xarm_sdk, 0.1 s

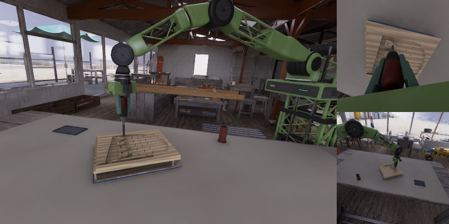R 1133 112 171, 0 1 -100, -83 -56 0, 32. Base. Camera 1117 842 379, -24 -93 -26, -97 24 5
arm.set_servo_cartesian([1132.9, 111.5, 170.9, -179.8, 0.6, -55.6])
arm.set_gripper_position(263)
base.move(0.0, 0.0, 0.0)

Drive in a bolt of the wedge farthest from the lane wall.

arm.set_servo_cartesian([1133.0, 111.6, 170.9, -179.7, 0.6, -55.6])
arm.set_gripper_position(0)
